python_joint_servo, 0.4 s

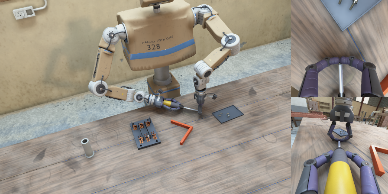R joints 31 35 -110 103 37 -4 118, 279 -3 35, 49 84 -25, 87 -49 6, 26, tips 0 -22 145, 0 21 146. L joints 78 8 -107 87 -71 -12 -41, 343 110 -2, 0 0 -100, 86 -50 -1, 0, tips 0 8 129, 0 -7 129. Torso joints 496. Base. Camera 1372 -416 1025, -78 16 -61, 29 95 -12
right.servo_j([0.533, 0.605, -1.912, 1.790, 0.654, -0.074, 2.065])
right.gripper.move(0.026)
right.move_thumb(0.000, -0.022, 0.145)
right.move_index(0.000, 0.021, 0.146)
left.servo_j([1.363, 0.138, -1.871, 1.523, -1.232, -0.211, -0.714])
left.gripper.move(0.000)
left.move_thumb(0.000, 0.008, 0.129)
left.move_index(0.000, -0.007, 0.129)
torso.move(0.496)
base.move(0.000, 0.000, 0.000)

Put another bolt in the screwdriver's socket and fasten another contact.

right.servo_j([0.505, 0.612, -1.859, 1.797, 0.612, -0.075, 2.280])
right.gripper.move(0.011)
right.move_thumb(0.000, 0.000, 0.137)
right.move_index(0.000, -0.011, 0.130)
left.servo_j([1.358, 0.135, -1.873, 1.519, -1.227, -0.214, -0.717])
left.move_thumb(0.000, 0.006, 0.128)
left.move_index(0.000, -0.002, 0.126)
